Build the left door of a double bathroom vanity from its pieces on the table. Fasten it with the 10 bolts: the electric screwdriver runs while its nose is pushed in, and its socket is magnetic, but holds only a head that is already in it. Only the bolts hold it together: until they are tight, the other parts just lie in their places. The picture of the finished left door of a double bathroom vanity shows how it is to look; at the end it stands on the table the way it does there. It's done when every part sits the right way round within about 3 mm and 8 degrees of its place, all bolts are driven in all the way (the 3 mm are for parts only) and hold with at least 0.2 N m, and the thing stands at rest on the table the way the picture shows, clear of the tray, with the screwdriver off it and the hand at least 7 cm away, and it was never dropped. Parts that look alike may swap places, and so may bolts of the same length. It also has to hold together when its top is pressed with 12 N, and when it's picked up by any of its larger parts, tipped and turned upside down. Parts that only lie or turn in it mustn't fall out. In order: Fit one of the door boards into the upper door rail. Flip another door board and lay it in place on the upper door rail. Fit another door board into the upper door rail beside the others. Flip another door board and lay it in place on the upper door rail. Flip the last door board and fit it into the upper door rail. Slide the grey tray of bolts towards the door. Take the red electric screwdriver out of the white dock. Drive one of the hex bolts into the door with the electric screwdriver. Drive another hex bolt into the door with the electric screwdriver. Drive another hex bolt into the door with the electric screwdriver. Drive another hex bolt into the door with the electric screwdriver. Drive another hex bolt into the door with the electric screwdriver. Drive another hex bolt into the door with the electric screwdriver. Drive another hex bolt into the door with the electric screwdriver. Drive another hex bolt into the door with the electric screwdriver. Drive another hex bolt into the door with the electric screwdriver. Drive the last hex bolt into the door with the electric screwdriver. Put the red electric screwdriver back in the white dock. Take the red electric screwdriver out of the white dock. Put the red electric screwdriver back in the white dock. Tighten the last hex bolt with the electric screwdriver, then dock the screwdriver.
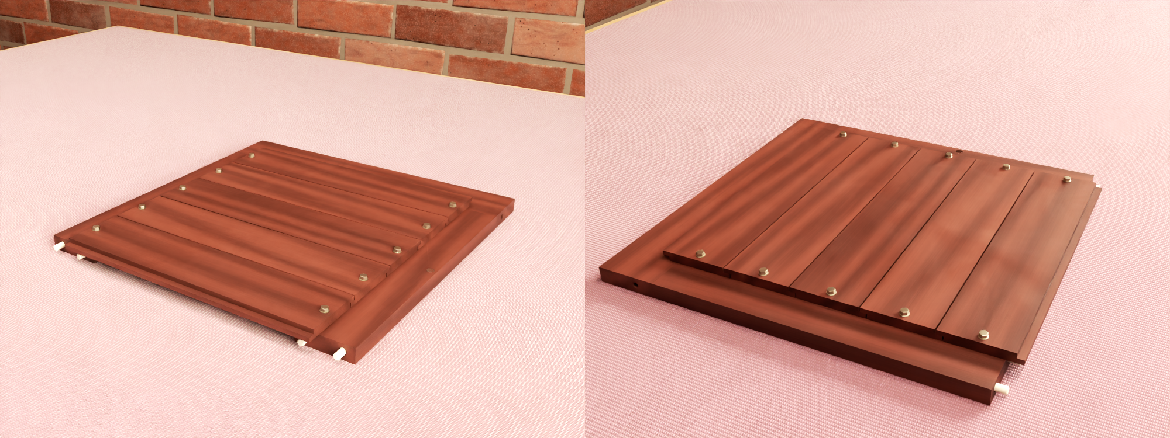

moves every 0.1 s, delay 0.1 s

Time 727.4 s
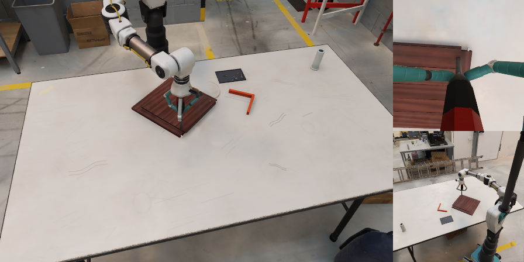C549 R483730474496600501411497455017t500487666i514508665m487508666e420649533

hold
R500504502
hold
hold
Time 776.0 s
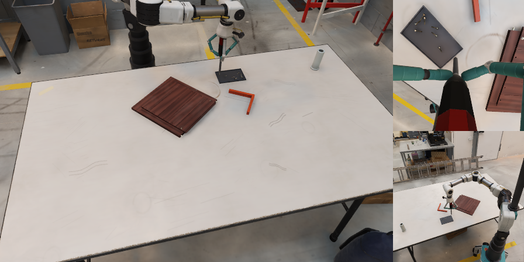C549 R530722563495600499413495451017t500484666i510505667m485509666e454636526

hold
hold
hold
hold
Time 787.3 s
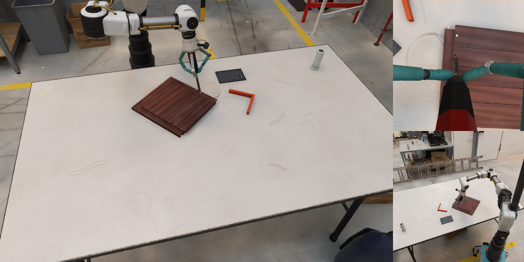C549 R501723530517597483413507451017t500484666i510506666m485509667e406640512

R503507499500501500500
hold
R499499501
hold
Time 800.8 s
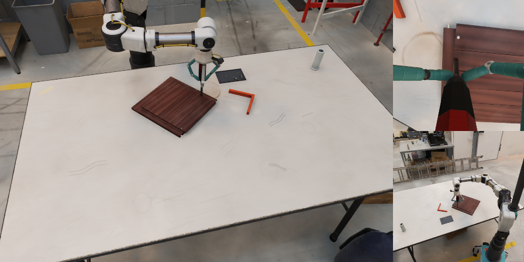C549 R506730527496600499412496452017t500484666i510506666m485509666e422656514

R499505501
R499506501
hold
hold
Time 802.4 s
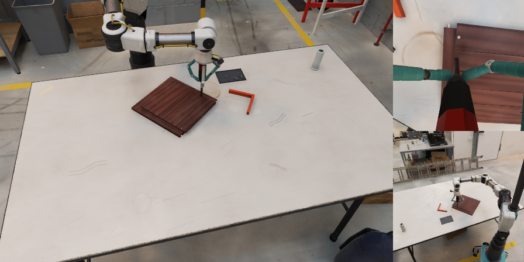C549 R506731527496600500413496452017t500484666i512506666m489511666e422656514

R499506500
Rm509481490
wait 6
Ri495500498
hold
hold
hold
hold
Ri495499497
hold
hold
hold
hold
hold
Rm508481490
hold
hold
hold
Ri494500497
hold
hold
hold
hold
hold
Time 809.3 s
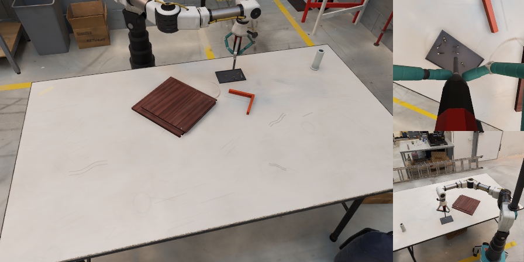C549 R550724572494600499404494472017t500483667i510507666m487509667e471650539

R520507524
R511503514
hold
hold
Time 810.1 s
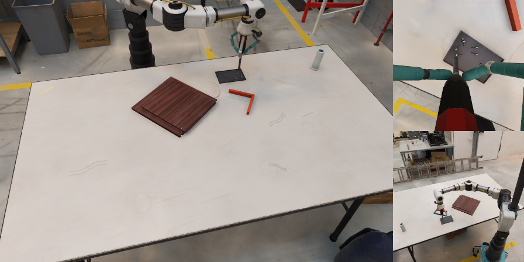C549 R557727579496600500403496476017t500483667i511506666m487509667e477652545

hold
hold
hold
hold
Ri497496498
hold
hold
hold
Ri498497498
hold
hold
hold
hold
hold
Ri498496498
hold
hold
Rm512484488
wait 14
R499499501
R499504500
R500509499
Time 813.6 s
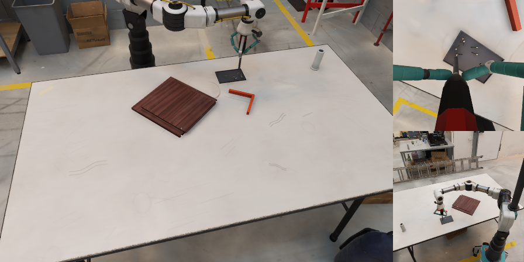C549 R557727579496600500403496476017t500483667i511506666m487509667e477652545

R500512498
R500512499
R500509500
R500506501500500500500
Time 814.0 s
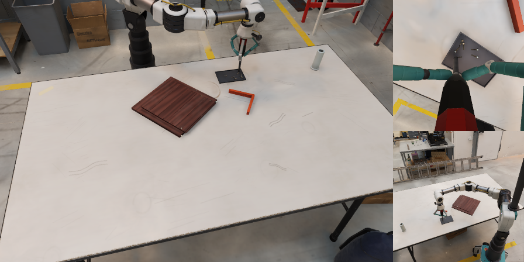C549 R557732578496600500403496476017t500483667i511506666m487509667e477654546

hold
R499500501
hold
hold
hold
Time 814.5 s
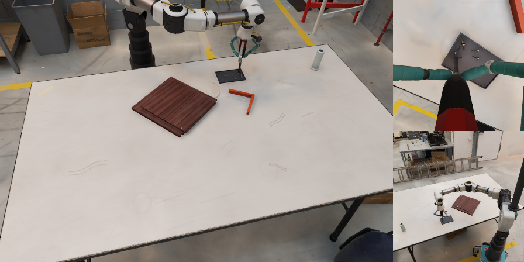C549 R557733578496600500403496476017t500483667i511506666m487509667e477655546

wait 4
R497498500500498500500
R491499497500493500500
R486499494500488500500
R482499491500484500500
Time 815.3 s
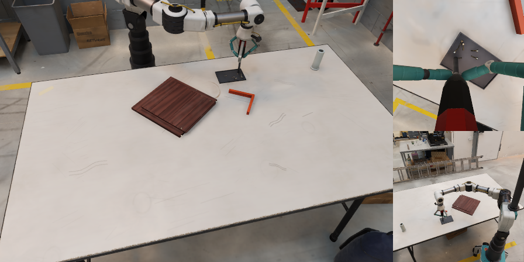C549 R556733578496600500404496472017t500483667i511506666m487509667e477655545

R480499490500483500500
R480499490500483500500
R480499490500483500500
R481499491500483500500
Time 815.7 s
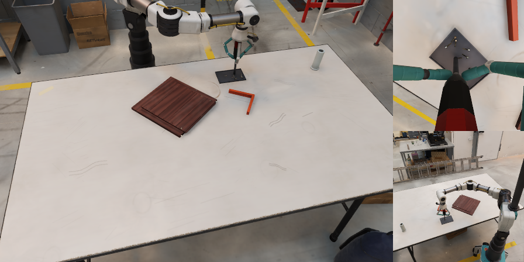C549 R550733574497600499411497455017t500483667i511506666m487509667e472655540

R481499491500483501500
R481499491500483501500
R481499490500483501500
R481498490500483500500
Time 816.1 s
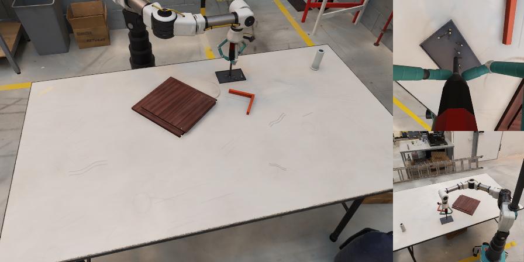C549 R544733571497600499421497439017t500483667i511506666m487509667e467655535

R481498490500483500500
R480499491500483500500
R481498491500484501500
R481498491500484501500
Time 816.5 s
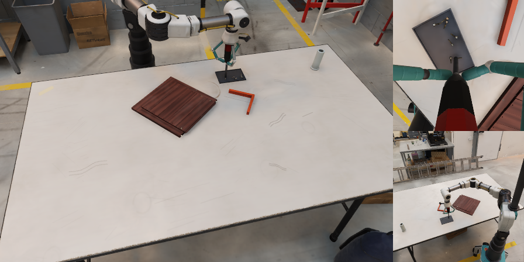C549 R538733567497600498434497425017t500483667i511506666m487509667e461654531

R482498491500485501500
R484499491499488501500
R488499491
R493498491500500500500
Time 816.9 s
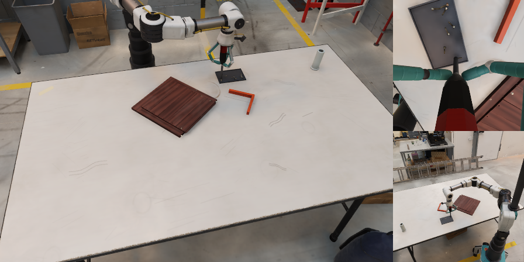C549 R532733564497600498447496416017t500483667i511506666m487509667e456654527

R497498493500504500500
hold
R499498499i498496498
hold
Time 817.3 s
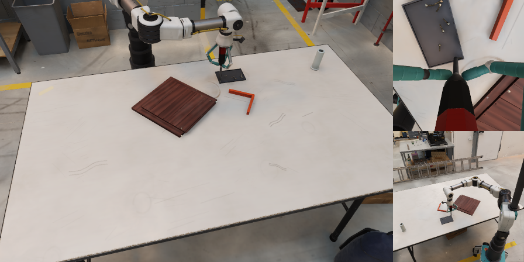C549 R531733562497600498445496417017t500483667i511506666m487509667e454654526

hold
hold
Re499510500
hold
R499497501
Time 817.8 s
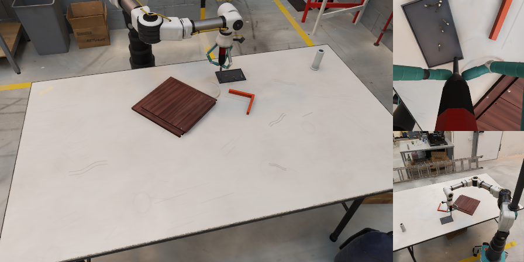C549 R531733561497600498444496417017t500483667i511505666m487509667e454654526

R500494502
R499491505496502500500
R499488510492505500500
R499490518485510499500
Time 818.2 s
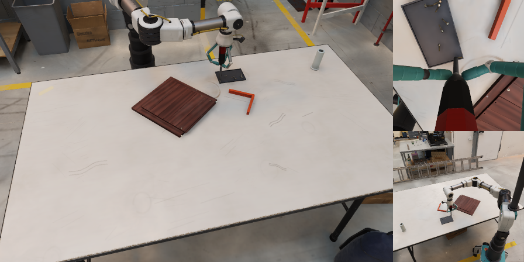C549 R531732562497600496444495418017t500483667i511505666m487509667e454656526

R499494525478514498500
R499499530473516496500
R499501532471517495500
R498504531471517493500e546490543
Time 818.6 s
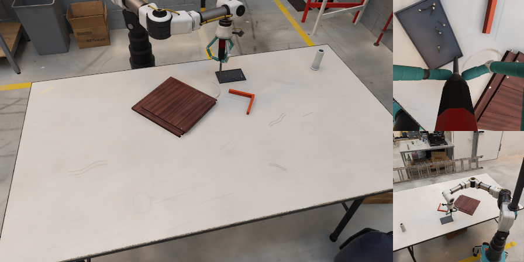C549 R531731567496596474432478430017t500483667i511505666m487509667e462653531

R498506530470516492500e548484550
R498510529470514492500e550480559
R498515529470510493500e551482568
R498518528469508494500e549488577
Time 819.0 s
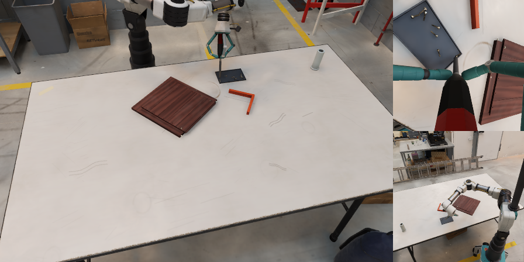C549 R531733574496583444420464453017t500483667i512505666m487509667e478649546

R499521527469505494500e544496585
R499521526469504494500e537506588
R498522524471503494500
R498516518478502495500i498497498
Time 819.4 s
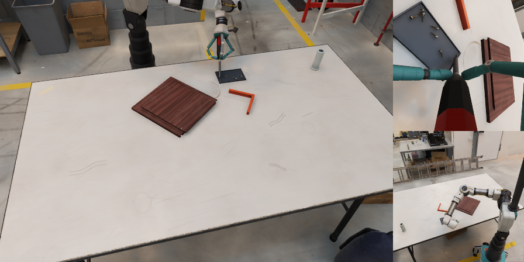C549 R531739581495559419415455473017t500483667i512505666m487509667e494646572

R499509511
hold
hold
hold
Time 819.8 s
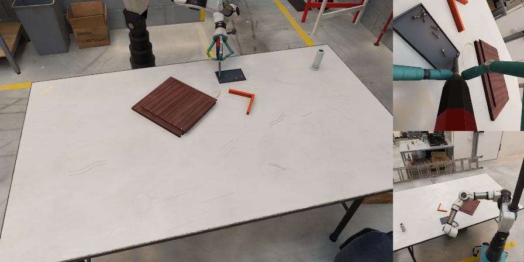C549 R531741584496546411413454481017t500483667i512505666m487509667e498652588

hold
hold
Ri497498498
R499498502501500500500
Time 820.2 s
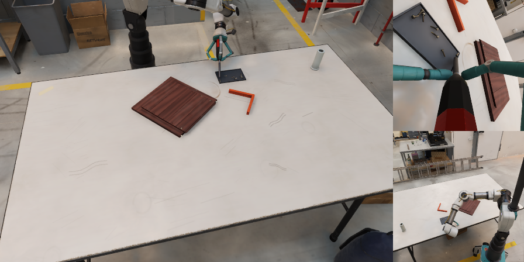C549 R531741583496546411413454481017t500483667i512505666m487509667e498653588

hold
hold
hold
hold
hold
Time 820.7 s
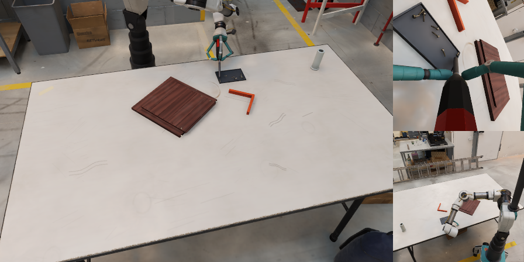C549 R531741583496546411413454480017t500483667i511505666m487509667e498652587

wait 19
R499499498
R499501494
R499502492
R499502493
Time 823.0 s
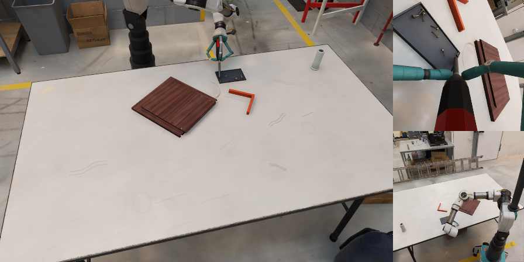C549 R531742583496546411413454480017t500483667i511505666m487509667e498652587

R499501495i497499499
R499500496
R499499496
R500499496
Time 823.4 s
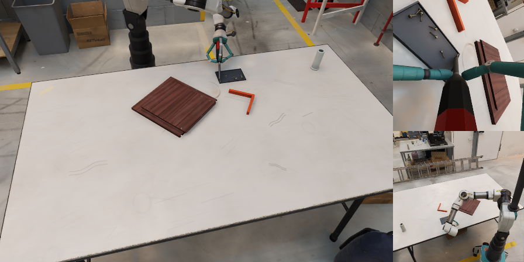C549 R531743580496546411413454480017t500483667i511506667m487509667e498653585

R500499497500500500500i497498498
R500501499498500500500
R499503501496501500500
R499505503493501500500
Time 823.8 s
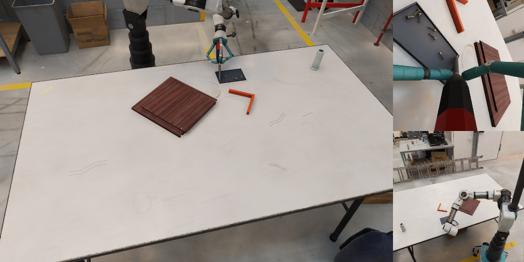C549 R531743579496545411413454481017t500483667i511506667m487509667e498653585

R499507503492501500500
R499508503491500500500m512484488
R499508502491500500500
R499508501491500500500
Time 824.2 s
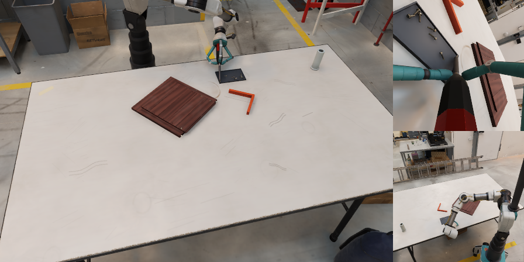C549 R531744580496537407413453485017t500483667i511506666m487509667e499657591

R499506500493500500500
R498505498495500500500
R499503496
R499502495
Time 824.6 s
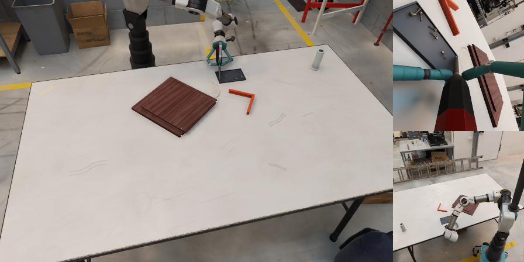C549 R531746580496528404413451490017t500483667i511506666m487509666e499662597

R499501494
R499501493
hold
hold
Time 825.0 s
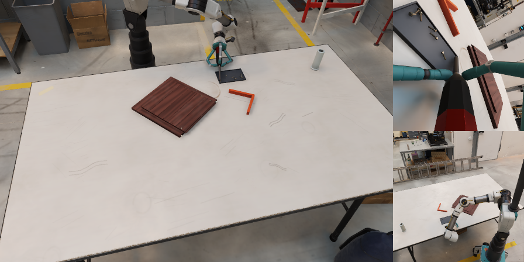C549 R531746579496527404413451490017t500483667i512506666m487509666e499663597

Rm511484489
R499500496m512484488
R499498499
R499496502
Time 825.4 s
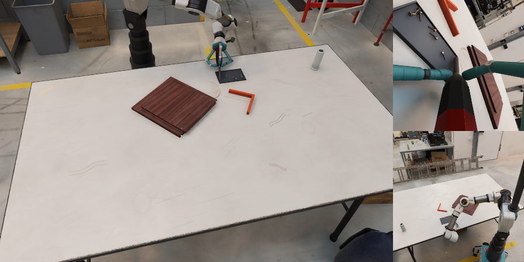C549 R531747579496526404413451490017t500483666i512506666m487509666e499663597

R499494505m511484489e501495507
R499492507502501500500
R499488508505501500500t500515491
R499482507510501501500
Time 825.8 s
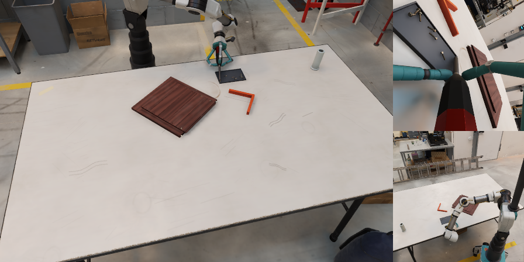C549 R531745580496527404413451490017t500483667i511506666m486509667e499661598

R500474500519500501500
R501466494527500501500
R500460488534501500500
R500459485537501500500
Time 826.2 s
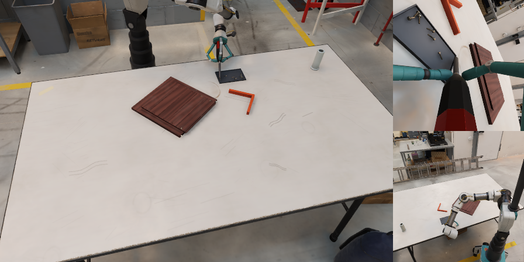C549 R531740581495542409414453483017t500483667i511506666m486509667e499652589

R499461480538501500500
R499464477538500501500
R498468474537500501500
R498472472537500501500i498497498
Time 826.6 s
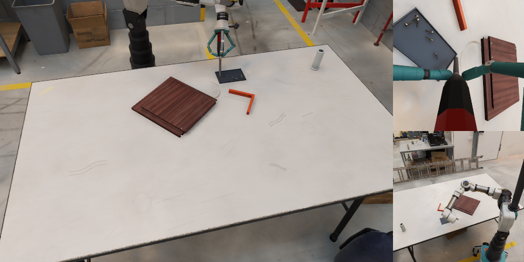C549 R531730576495578437413465464017t500483667i511506666m486509667e484633555

R498475470537501500500
R498478468537501500500
R498482467536500500500
R497486469534500500500
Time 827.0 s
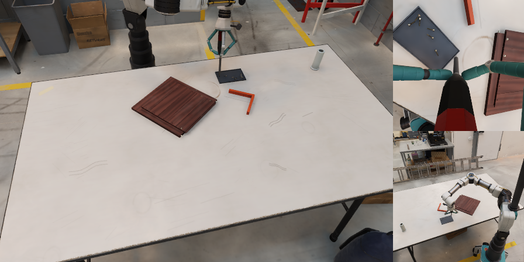C549 R530725570495595468413480455017t500483667i512505666m486509667e468633537

R498490477524500500500
R499494488514500500500
Ri497498498
R500497502
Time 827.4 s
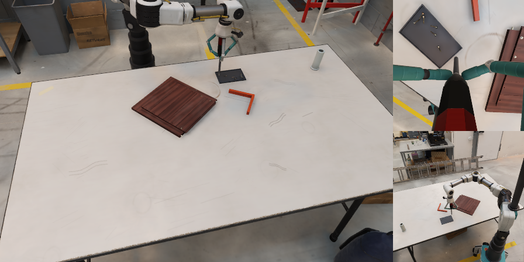C549 R529722563496600498413495451017t500483666i512505666m486509667e454638526

hold
R499497502499500499500
hold
R499498500
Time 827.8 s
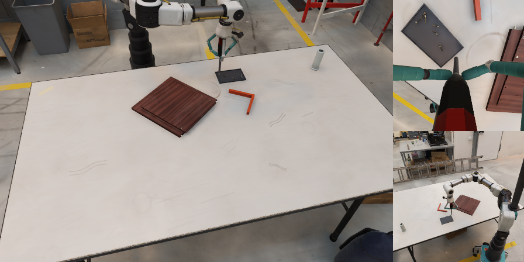C549 R530722564496600499413496451017t500483666i512505666m486509667e454638526

hold
hold
hold
hold
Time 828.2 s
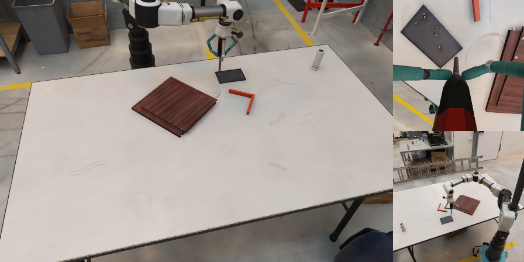C549 R529722563496600499413496451017t500483666i512505666m486509667e453638525

hold
hold
hold
hold
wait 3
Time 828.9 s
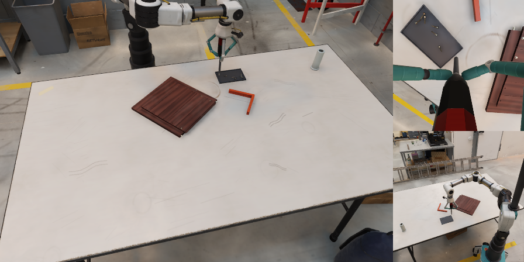C549 R530722563496600499413496451017t500483666i512505666m486509667e453638525

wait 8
Ri497499498
hold
hold
hold
hold
hold
hold
hold
Ri497498498
hold
hold
hold
hold
hold
R494497496499499500500
R486497485499497499500
R475497472498494498500e468498482
R465497460498492497500
